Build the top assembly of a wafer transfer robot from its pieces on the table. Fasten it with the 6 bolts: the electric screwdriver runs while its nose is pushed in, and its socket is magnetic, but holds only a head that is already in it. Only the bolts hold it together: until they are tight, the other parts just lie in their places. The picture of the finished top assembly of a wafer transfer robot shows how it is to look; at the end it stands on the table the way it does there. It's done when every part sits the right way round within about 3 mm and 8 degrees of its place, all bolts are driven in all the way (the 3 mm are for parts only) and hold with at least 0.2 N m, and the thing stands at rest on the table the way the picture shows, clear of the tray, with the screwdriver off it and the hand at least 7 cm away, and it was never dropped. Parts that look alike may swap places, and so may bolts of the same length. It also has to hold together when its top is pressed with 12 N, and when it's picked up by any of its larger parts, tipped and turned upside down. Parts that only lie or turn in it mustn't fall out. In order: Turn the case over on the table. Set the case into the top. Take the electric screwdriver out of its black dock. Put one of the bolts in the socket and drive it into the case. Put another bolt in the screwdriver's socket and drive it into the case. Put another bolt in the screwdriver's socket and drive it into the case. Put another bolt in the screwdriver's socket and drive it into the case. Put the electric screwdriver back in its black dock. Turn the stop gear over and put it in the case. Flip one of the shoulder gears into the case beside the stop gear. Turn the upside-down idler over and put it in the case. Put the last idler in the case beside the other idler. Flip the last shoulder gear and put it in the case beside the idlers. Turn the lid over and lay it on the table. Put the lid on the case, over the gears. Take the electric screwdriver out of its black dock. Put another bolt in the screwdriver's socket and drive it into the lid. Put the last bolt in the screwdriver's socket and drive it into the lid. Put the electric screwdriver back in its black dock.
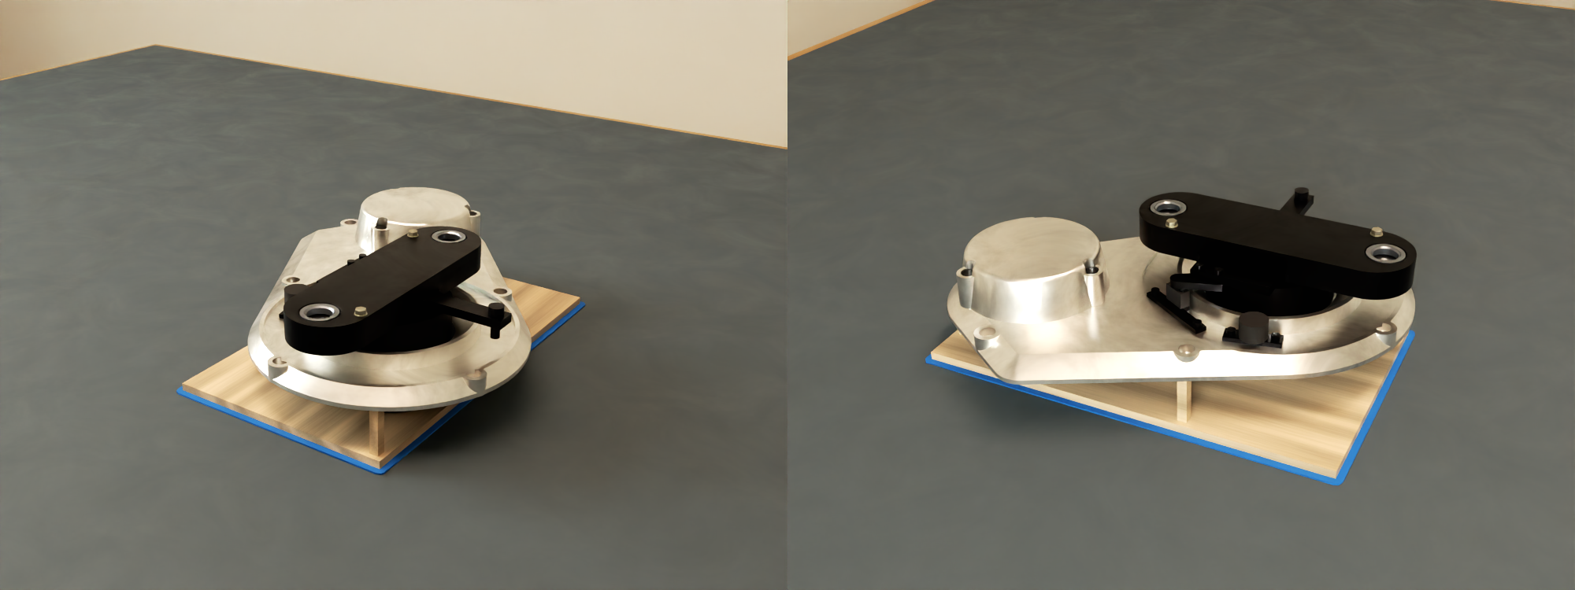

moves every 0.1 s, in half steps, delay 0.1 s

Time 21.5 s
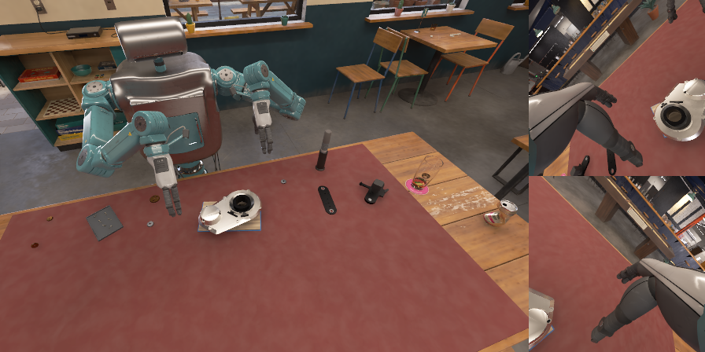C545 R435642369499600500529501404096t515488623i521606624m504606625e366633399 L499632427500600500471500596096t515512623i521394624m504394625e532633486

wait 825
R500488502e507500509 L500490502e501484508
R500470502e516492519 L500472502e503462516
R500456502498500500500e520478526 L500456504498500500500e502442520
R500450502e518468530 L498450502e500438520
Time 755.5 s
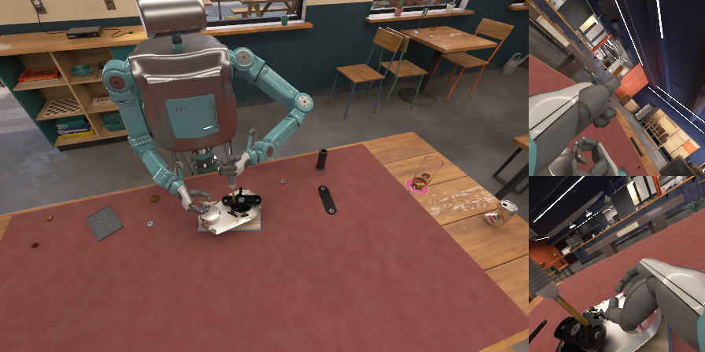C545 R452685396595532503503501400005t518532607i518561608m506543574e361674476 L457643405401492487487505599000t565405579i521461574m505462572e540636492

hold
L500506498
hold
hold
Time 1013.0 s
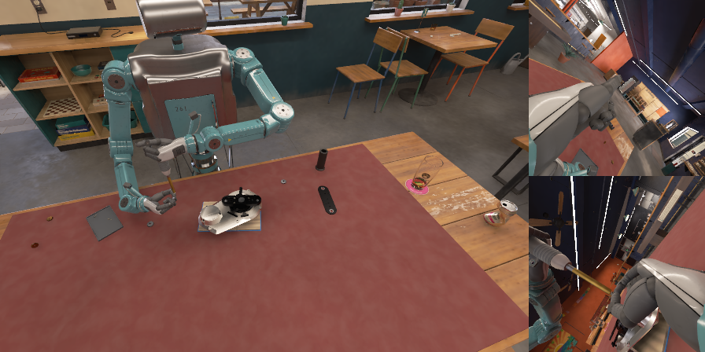C545 R421673399585467542543495410000t518540606i519553607m506545563e344670463 L404619402402495519519499598000t565405579i522466567m505467564e516627455

hold
R500496500
hold
hold
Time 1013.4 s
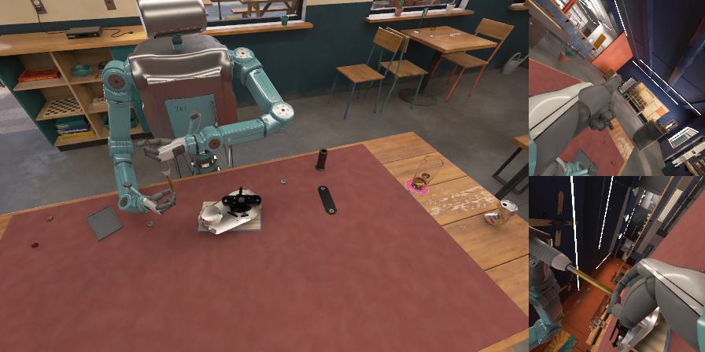C545 R421672399585468542543495410000t518540606i519553607m506545563e343670463 L404619402402495519519499598000t565405579i522466567m505467564e516627455

hold
hold
hold
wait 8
Lm500497493
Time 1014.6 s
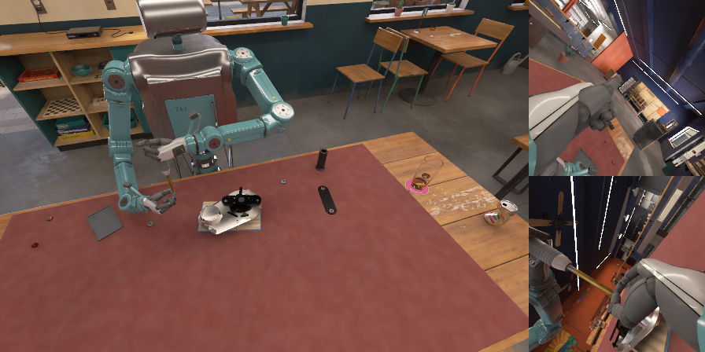C545 R421672399585467542543495410000t518540606i519553607m506545563e343670463 L404619402402496519519499598000t565405579i522466567m505467564e516627455

hold
hold
hold
hold
R500500500500496500500
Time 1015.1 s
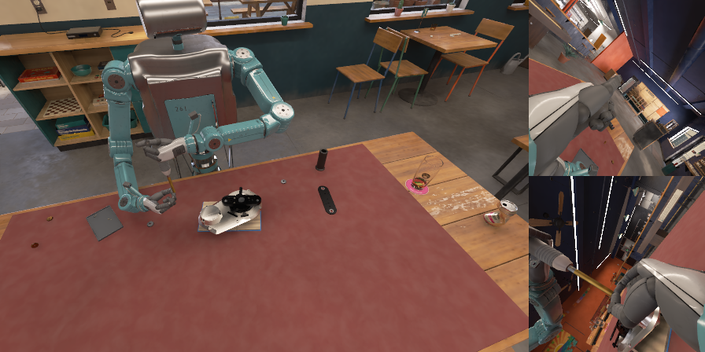C545 R421672399585467542543495410000t518540606i519553607m506545563e343670463 L404619402402495519519499598000t565405579i522466567m505468564e516627455

R502500500500482500500
R504500498500472500500
R502500498500472500500
R500500500500480500500
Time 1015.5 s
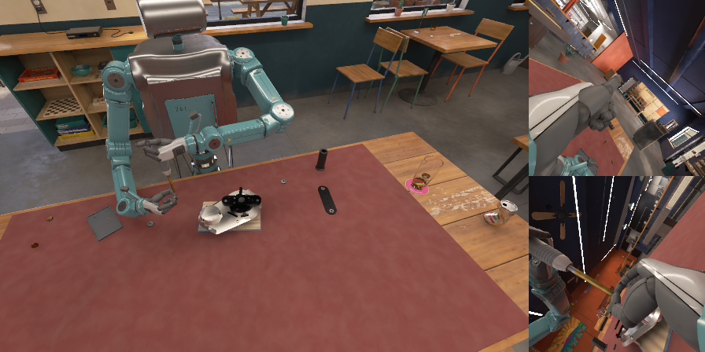C545 R421672399578467553555495416000t518540606i519553607m506545563e344668458 L404619402402495519519499598000t565405579i522466567m505468564e516627455

R498500502500492500500
R498500500500506500500
R498500500500518500500
R498500500500528500500
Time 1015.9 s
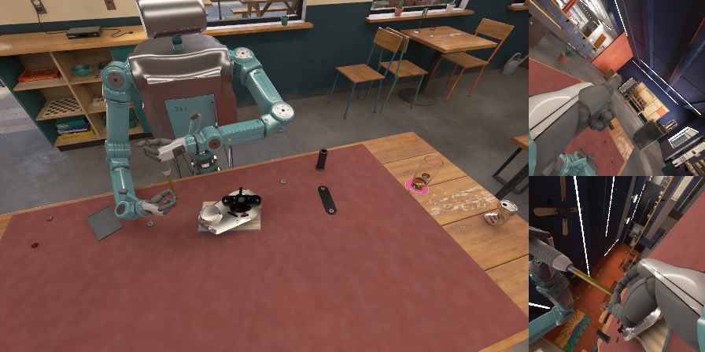C545 R420672399577467555557495418000t518540606i519553607m506545563e345667454 L404619402402495519519499598000t565405579i522466567m505468564e516627455

R498500500500534500500
R500500502500536500500 Li500498494
R502500504500534500500
R500500504500530500500e506508551
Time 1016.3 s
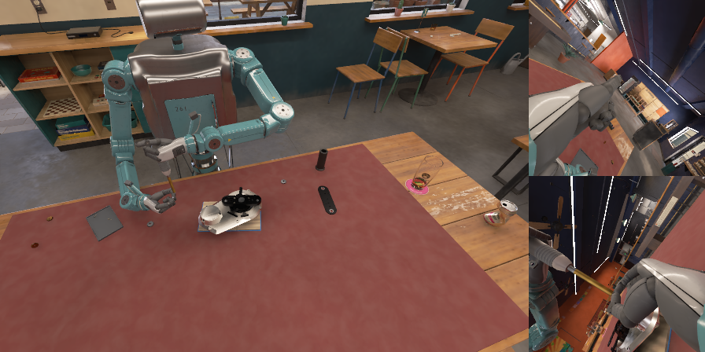C545 R421672399588467535535495407000t518540606i519553607m506545563e344671466 L404619402402495519519499598000t565405579i522466567m505468564e516627455

R500500504500520500500
hold
R500500500500494500500
R500500498500482500500
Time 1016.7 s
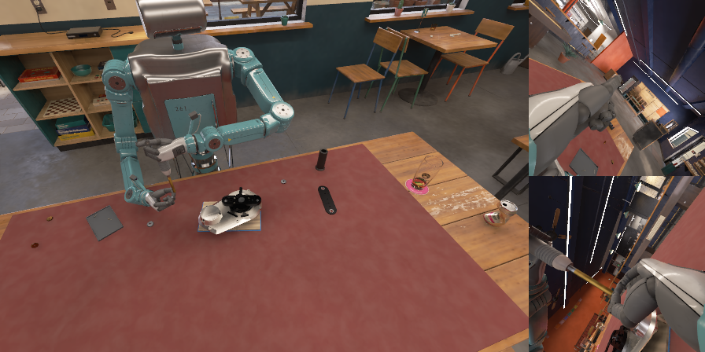C545 R421672399591468525525495403000t518540606i519553607m506545563e345672474 L404619402402495519519499598000t565405579i522466567m505468564e516627455

R500500498500472500500
R498500496500470500500
R500500498500480500500
R500500500
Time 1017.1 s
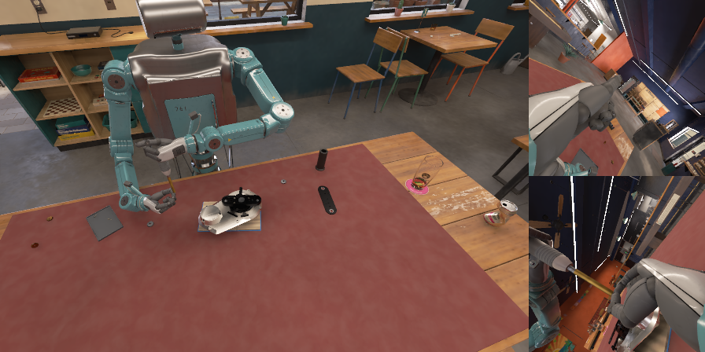C545 R420672399585467541542495409000t518540606i519553607m506545563e344670465 L404619402402495519519499598000t565405579i522466567m505468564e516627455

hold
hold
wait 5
R500502500
R500504500
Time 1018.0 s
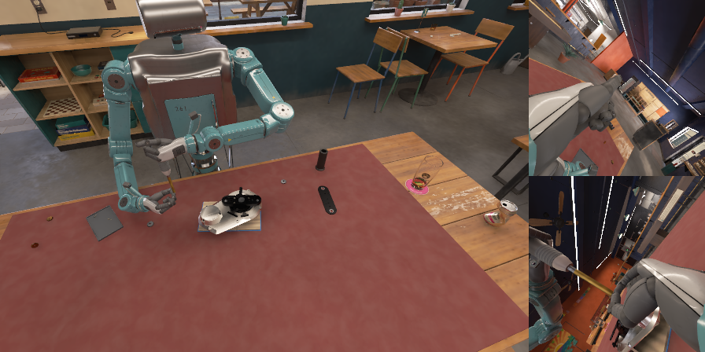C545 R420672399585468542543495410000t518540606i519553607m506545563e343670463 L404619402402495519519499598000t565405579i522466567m505468564e516627455

R500506500
R500508500
R500508500
hold
